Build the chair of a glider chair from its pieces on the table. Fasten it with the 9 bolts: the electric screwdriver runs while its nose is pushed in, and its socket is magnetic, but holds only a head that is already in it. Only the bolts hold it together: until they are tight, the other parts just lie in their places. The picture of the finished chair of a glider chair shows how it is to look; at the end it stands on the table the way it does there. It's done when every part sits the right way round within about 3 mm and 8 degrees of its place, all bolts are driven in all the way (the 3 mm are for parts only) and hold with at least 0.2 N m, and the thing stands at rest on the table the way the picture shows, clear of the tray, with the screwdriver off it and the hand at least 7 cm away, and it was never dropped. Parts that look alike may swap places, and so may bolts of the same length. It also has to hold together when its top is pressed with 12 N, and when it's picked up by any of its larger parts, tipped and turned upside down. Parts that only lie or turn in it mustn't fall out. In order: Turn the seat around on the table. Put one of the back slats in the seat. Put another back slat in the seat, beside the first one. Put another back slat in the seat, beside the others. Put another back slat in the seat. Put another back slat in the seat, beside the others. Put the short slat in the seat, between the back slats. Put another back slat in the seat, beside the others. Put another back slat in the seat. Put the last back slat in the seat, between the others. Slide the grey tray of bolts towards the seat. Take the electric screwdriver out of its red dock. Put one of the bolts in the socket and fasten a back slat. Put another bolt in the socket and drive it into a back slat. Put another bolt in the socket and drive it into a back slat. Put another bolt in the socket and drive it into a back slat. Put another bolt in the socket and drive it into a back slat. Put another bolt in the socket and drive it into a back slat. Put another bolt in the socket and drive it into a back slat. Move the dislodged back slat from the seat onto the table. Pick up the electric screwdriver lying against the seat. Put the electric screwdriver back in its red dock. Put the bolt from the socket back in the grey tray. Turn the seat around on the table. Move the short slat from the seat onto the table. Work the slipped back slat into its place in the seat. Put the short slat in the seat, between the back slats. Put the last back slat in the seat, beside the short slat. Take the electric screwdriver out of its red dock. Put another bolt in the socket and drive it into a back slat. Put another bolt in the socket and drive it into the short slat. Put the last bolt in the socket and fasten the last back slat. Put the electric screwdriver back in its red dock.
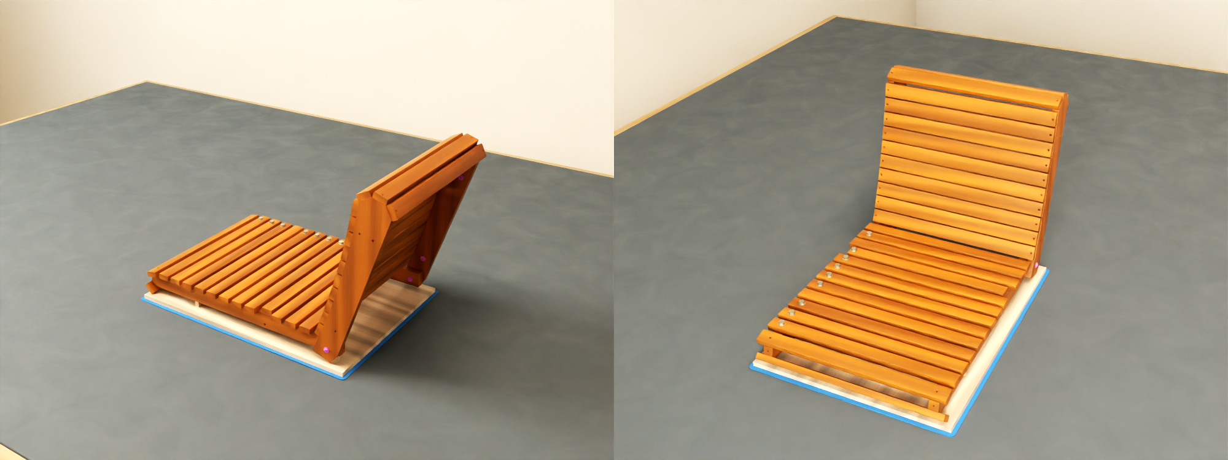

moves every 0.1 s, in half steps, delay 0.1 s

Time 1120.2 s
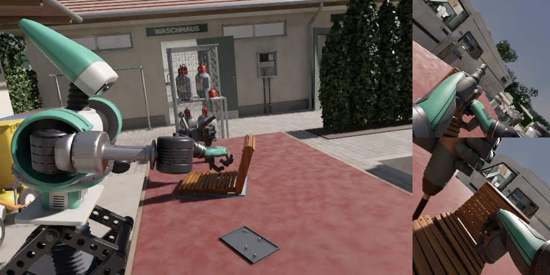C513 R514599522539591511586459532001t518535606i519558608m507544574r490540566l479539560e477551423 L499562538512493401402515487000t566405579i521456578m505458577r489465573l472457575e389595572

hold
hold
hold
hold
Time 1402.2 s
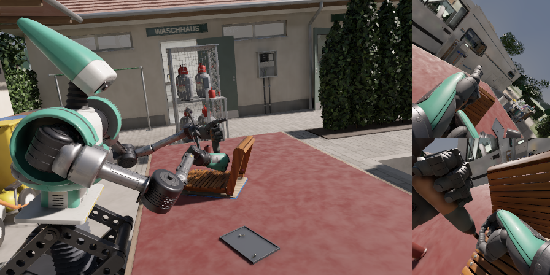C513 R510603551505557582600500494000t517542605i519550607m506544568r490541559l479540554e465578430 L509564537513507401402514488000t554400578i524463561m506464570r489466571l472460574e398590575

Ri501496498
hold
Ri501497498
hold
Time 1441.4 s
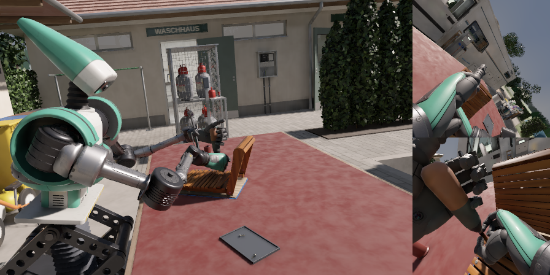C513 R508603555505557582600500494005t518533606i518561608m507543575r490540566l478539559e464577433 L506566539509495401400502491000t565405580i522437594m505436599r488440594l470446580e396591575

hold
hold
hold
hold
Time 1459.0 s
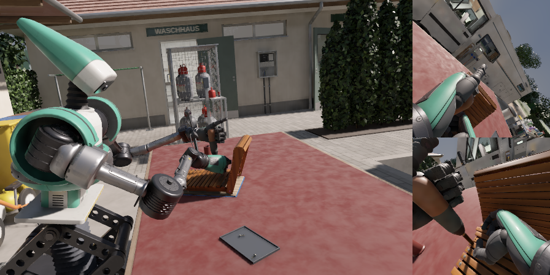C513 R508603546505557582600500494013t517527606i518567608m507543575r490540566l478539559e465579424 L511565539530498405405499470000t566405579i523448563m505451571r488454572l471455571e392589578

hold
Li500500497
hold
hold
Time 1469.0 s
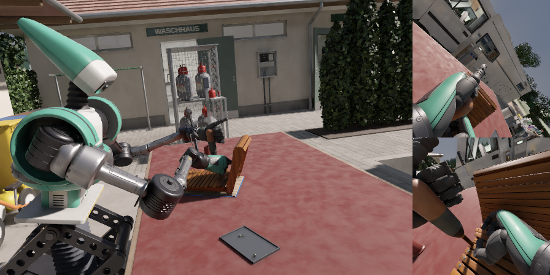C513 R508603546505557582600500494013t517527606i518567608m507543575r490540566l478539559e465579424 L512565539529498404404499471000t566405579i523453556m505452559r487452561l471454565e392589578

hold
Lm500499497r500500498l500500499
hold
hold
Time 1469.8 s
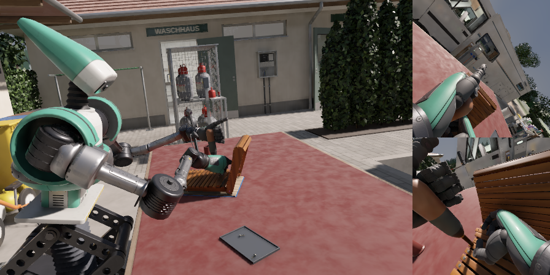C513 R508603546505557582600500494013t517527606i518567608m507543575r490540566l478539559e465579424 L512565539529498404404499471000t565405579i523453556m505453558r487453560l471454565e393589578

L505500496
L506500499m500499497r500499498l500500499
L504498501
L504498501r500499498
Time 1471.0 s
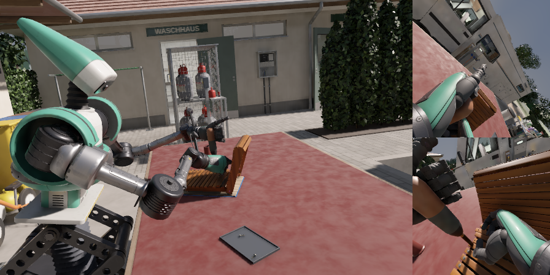C513 R508603546505557582600500494013t517527606i518567608m507543575r490540566l478539559e465579424 L513564540530497405405498470000t565404579i523453556m505454555r488454557l471454562e394588578

hold
Lr500499498l500500499
hold
Lr500499498
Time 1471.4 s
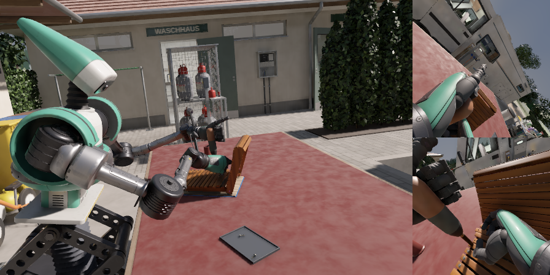C513 R508603546505557582600500494013t517527606i518567608m507543575r490540566l478539559e465579424 L513564540530497405405498470000t565404579i523453556m505455554r488455557l470454561e394588578

Ll500500499
hold
Lr500499498
Ll500500499
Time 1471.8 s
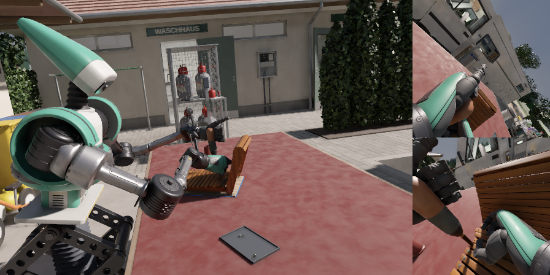C513 R508603546505557582600500494013t517527606i518567608m507543575r490540566l478539559e465579424 L513564541530497405405498470000t565404579i523453556m505455554r488455556l471454560e394588578

hold
hold
Lr499499498l500500499
hold
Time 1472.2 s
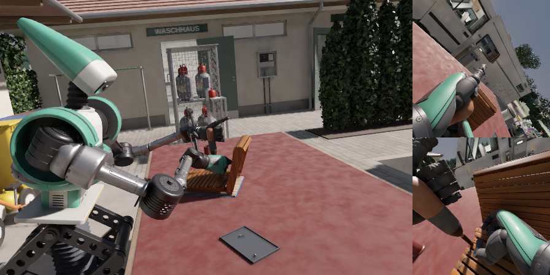C513 R508603546505557582600500494013t517527606i518567608m507543575r490540566l478539559e465579424 L513564540530497405405498470000t565404579i523453556m505455553r488455555l471454559e394588578

hold
Lr500499498l500500499
hold
hold
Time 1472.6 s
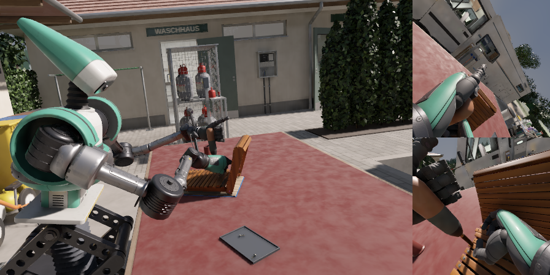C513 R508603546505557582600500494013t517527606i518567608m507543575r490540566l478539559e465579424 L513564540530497405405498470000t565404579i523453556m505455553r488455555l471454558e394589578

Lr500499498l500500499
hold
hold
Ll500500499
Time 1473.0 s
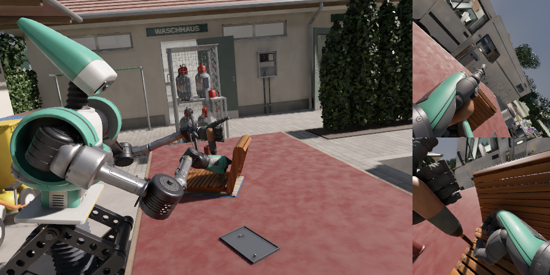C513 R508603546505557582600500494013t517527606i518567608m507543575r490540566l478539559e465579424 L513564540530497405405498470000t565404579i523453556m505455553r488455555l471454557e394589578

Lr500499498
hold
Ll500500499
Lr500499498
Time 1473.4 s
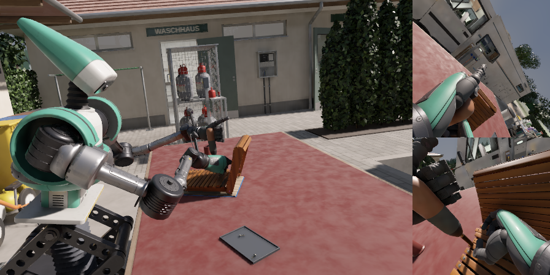C513 R508603546505557582600500494013t517527606i518567608m507543575r490540566l478539559e465579424 L513564540530497405405498470000t565404579i523453556m505455553r488455554l471454556e394589578

hold
Ll500500499
hold
Lr500499498
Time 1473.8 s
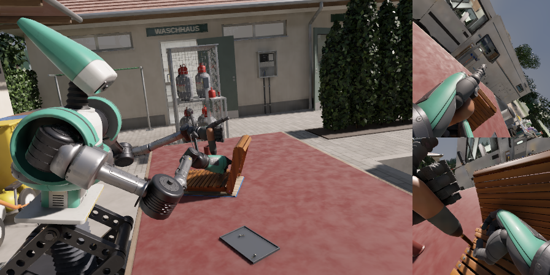C513 R508603546505557582600500494013t517527606i518567608m507543575r490540566l478539559e465579424 L513564540530497405405498470000t565404579i523453556m505455553r488455554l471454555e394589577

Ll500500499
hold
Lr499499498
hold
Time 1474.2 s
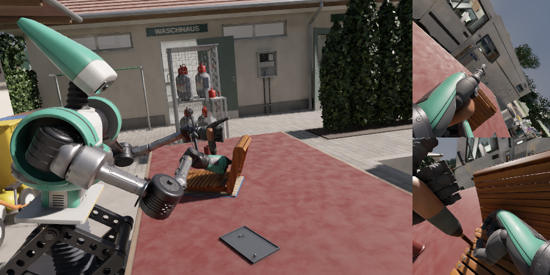C513 R508603546505557582600500494013t517527606i518567608m507543575r490540566l478539559e465579424 L513564541530496405405498470000t565404579i523453556m505455553r488456554l471454554e394589577

Ll500500499
Lr500499498
hold
Lr500499498
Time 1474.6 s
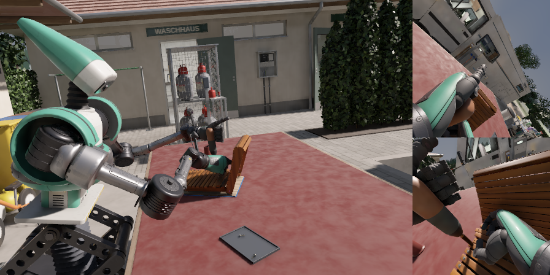C513 R508603546505557582600500494013t517527606i518567608m507543575r490540566l478539559e465579424 L513564541530496405405498470000t565404579i523453556m505455553r487456553l471454554e394589577

hold
Ll500500499
Lr500499498
hold
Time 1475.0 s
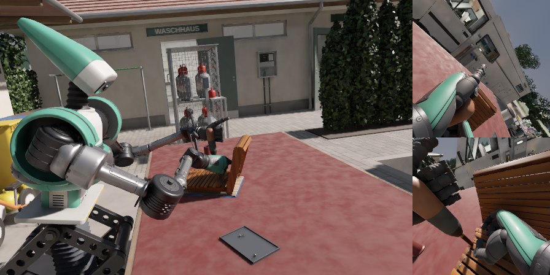C513 R508603546505557582600500494013t517527606i518567608m507543575r490540566l478539559e465579424 L513564541530496405405498470000t565404579i523453556m505455553r488456553l471454553e394589577

hold
Lr500499498
hold
hold
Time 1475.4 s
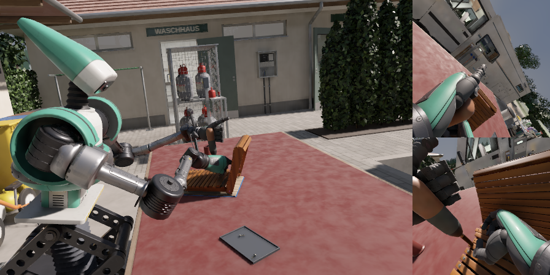C513 R508603546505557582600500494013t517527606i518567608m507543575r490540566l478539559e465579424 L513564541530496405405498470000t565404579i523453556m505455553r488456553l471455553e394589577

Lr500499498
hold
hold
Lr500499498
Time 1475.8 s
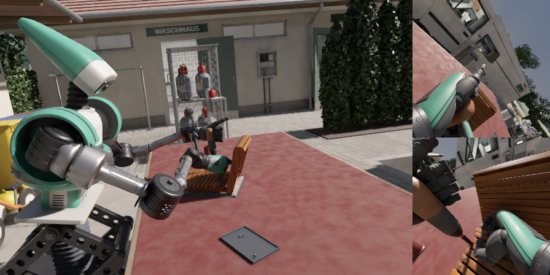C513 R508603546505557582600500494013t517527606i518567608m507543575r490540566l478539559e465579424 L513564541530496405405498470000t565404579i523453556m505455553r488456552l471455553e394589577

hold
hold
hold
hold
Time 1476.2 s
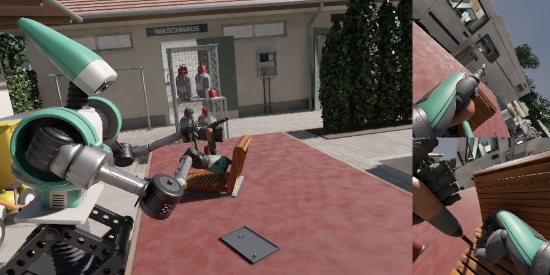C513 R508603546505557582600500494013t517527606i518567608m507543575r490540566l478539559e465579424 L513564541530496405405498470000t565404579i523453556m505455553r488456552l471455553e394589577

hold
hold
Lr499499498
hold
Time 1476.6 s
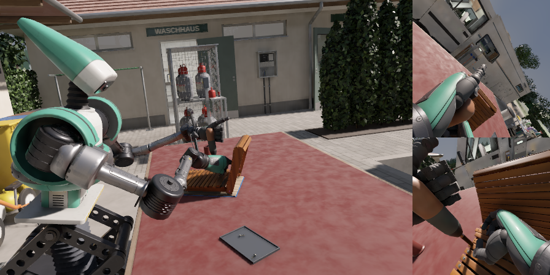C513 R508603546505557582600500494013t517527606i518567608m507543575r490540566l478539559e465579424 L513564541530496405405498470000t565404579i523453556m505455553r488456552l471455553e394589577

hold
hold
hold
hold
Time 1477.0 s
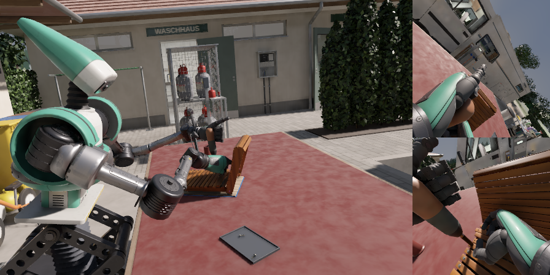C513 R508603546505557582600500494013t517527606i518567608m507543575r490540566l478539559e465579424 L513564540530496405404498470000t565404580i523453556m505455553r487456552l471455553e394589577

Lr500499498
hold
hold
hold
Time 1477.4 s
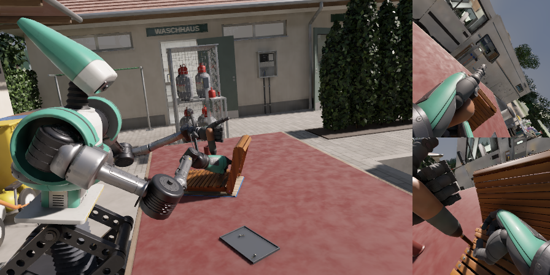C513 R508603546505557582600500494013t517527606i518567608m507543575r490540566l478539559e465579424 L513564540530496405404498470000t565404580i523453556m505455553r487457551l471455553e394589577

Lr500499498
Li500499497m500498497
R498498489498498499500 Li500500502m500500503r500501503l500501502
R496498473496496495500e509492472 Li500499519m500499523r501500521l500500514
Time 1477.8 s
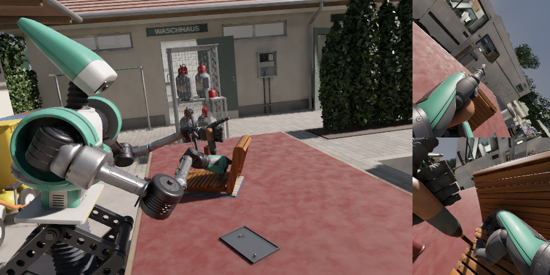C513 R508603546505557582600500494013t517527606i518567608m507543575r490540566l478539559e465579424 L513564540530496405404498470000t565404580i523454555m505455552r488457551l471455553e394589577

R490498467489488488500 L491500496501500498500i500491532m500489539r500489537l500493525
R486498474480478480500 L482500495501502496500i500482534m500480540r500486535
R482498484470468473500 L474500495502504494500i500487517m500483523r499486521
R478496490464460467500t500501500i500499500 L473500497501506491500i501492508m500491509r500493508l499495505
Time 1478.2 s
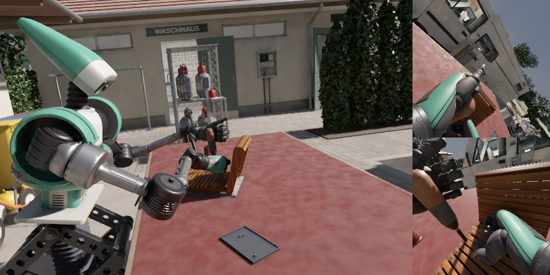C513 R506603541503565576599490505013t517527606i518567608m507543575r490540566l478539559e467577419 L511564540528496404404500472000t565404579i523443589m505443593r488448588l471449577e393589577

R477496492461458465500t500505500i500495500e533436490 L476502496501506491500i500496503m500495503r500494504l499497503e487510491
R474498492461458465500 L480506494500506493500
R477500492461460465500i500495500 L482506495502506494500
R476500494463460469500i501495500 L483508496500506493500
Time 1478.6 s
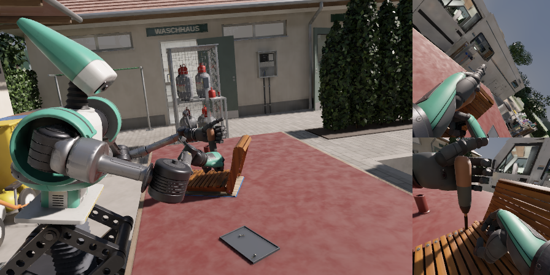C513 R500604538503584554586471541006t517532606i518562608m507543575r490540566l478539559e474563417 L506565540523497403403505477000t565404580i523437594m505436599r488440593l470446580e390591575

R479498496466464471500t500501500e518436509 L489506498502506494500
R482498495470468473500t500502500 Lt499500501
R484502495475474476500t500503500 L499500497498500499500
R486508496479478481500t500500499i500498499m500500499 L499502497
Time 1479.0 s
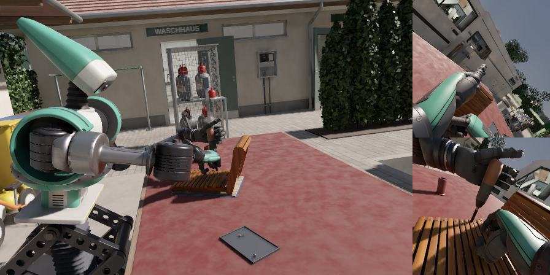C513 R497604537509592538570468563003t517534606i519559608m507543575r490540566l478539559e477554418 L504566540520497402402508480000t565405580i523437594m505436599r488440594l470446580e390592574

R489514498484484487500t500502498i500496498m500500497r500500498l501500499 Lt498499500
R494518498490490493500t501504498i501494497r500500497l501500497
R498514499m500500497r500500497
R498508499t500499502i499503502m499500500r500500499l500500499
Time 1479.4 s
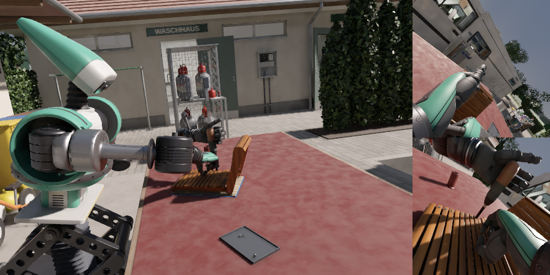C513 R496607536513595530561469573000t518537605i519554606m507543572r490540564l479539558e477550420 L504566540520497402402508480000t564405580i523437594m505436599r488440594l470446580e390592574

Rt500498502m499500502r500500502l500500502
Rl500500502 Lt499499499
Rm500500502r500500502l500500502
Rr500500501
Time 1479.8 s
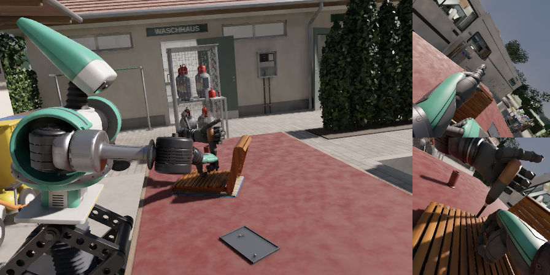C513 R495608536512595530561469573000t518536606i518558608m506543573r490540565l479539559e477550420 L504566540520497402402508480000t564404580i523437594m505436599r488440594l470446580e390592574

Rr500500501
L499500497
hold
hold
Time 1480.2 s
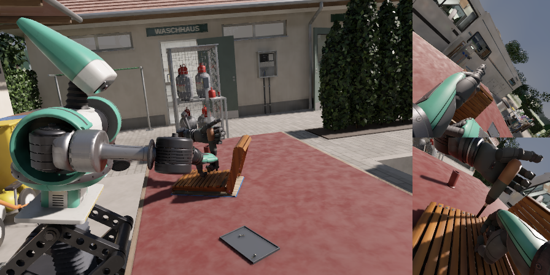C513 R495608536512595530561469573000t518535606i518558608m506543574r490540566l479539559e477550420 L504566540520497402402507480000t564404579i523437594m505436599r488440594l470446580e390592574

hold
Lt500500501
hold
hold
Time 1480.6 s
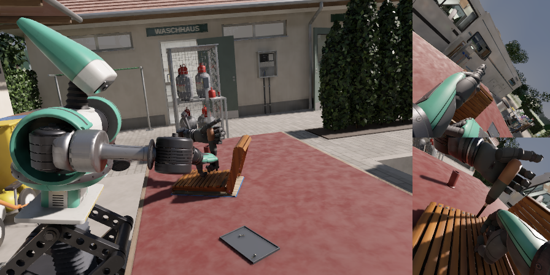C513 R495608536512595530561469573000t518535606i518558608m506543574r490540566l479539559e477550420 L504566540520497402402508480000t565404580i523437594m505436599r488440594l470446581e390592574

Lt499500500
Lt500501500
Lt499500500
Lt499500500l501500500
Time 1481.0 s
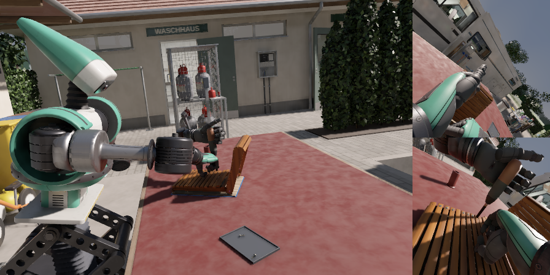C513 R496608536512595530561469573000t518535606i518558608m506543574r490540566l479539559e477550420 L504566540520497402402508480000t565405580i523437594m505436599r488440594l470445581e390592574

hold
hold
Lt499499500
hold
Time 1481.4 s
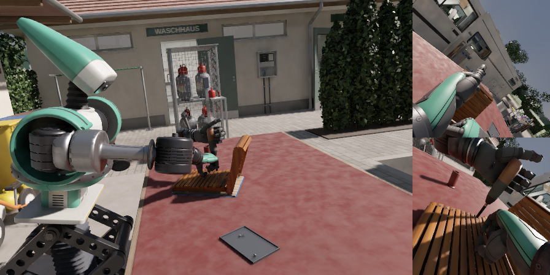C513 R496608536512595530561469573000t518535606i518558608m506543574r490540566l479539559e477550420 L504566540520497402402507480000t564405580i523437594m505436599r488440594l471445581e390592574

hold
Ll499500500
hold
hold
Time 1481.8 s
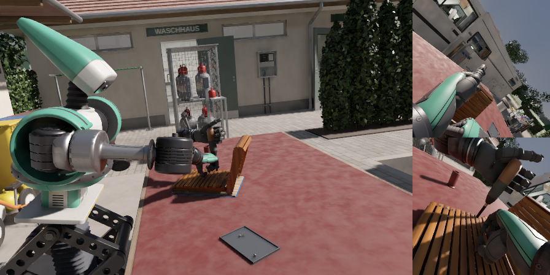C513 R496608536512595530561469573000t518535606i518558608m506543574r490540566l479539559e477550420 L504566540520497402402508479000t565405580i523437594m505436599r488440594l470445581e390592574

Ll500501500
hold
hold
hold
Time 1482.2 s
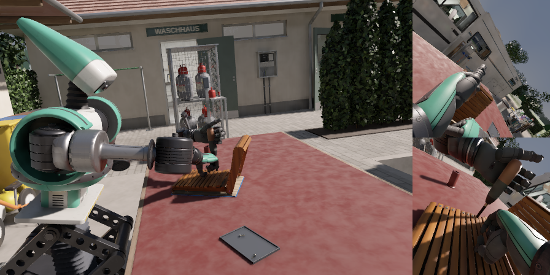C513 R496608536512595530561469573000t518535606i518558608m506543574r490540566l479539559e477550420 L504566540520497402402508479000t564405580i523437594m505436599r488440594l470446581e390592574

Lt499499499
hold
Ll500500499
hold
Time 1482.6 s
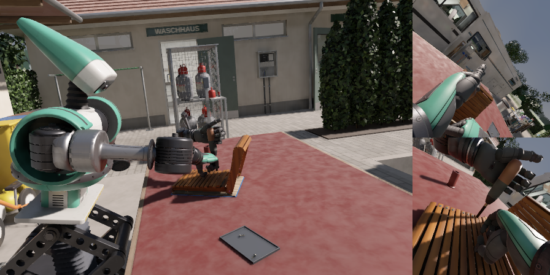C513 R495608536512595530561469573000t518535606i518558608m506543574r490540566l479539559e477550420 L504566540520497402402508480000t564404579i523437594m505436599r488440594l470446581e390592574

hold
Lt499500501
hold
hold
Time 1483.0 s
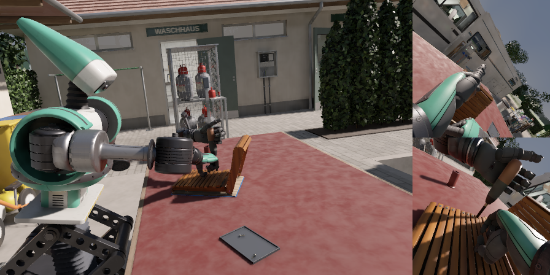C513 R496608536512595530561469573000t518535606i518558608m506543574r490540566l479539559e477550420 L504566540520497402402507480000t564404580i523437594m505436599r488440594l470446580e390592574

Ll500499500
hold
Lt500499500
hold
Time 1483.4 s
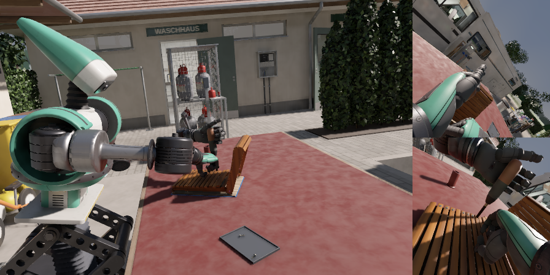C513 R496608536512595530561469573000t518535606i518558608m506543574r490540566l479539559e477550420 L504566540520497402402508480000t564404580i523437594m505436599r488440594l470445581e390592574

hold
Lt498499500l500501500
Lt499500500
hold
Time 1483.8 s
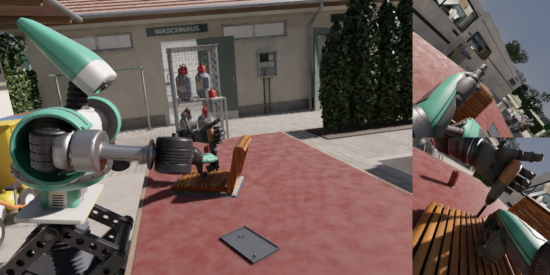C513 R495608536512595530561469573000t518535606i518558608m506543574r490540566l479539559e477550420 L504566540520497402402508479000t566405580i523437594m505436599r488440594l470445581e390592574

Lt499500500l500501499
Lt498499500
Lt497499500
hold
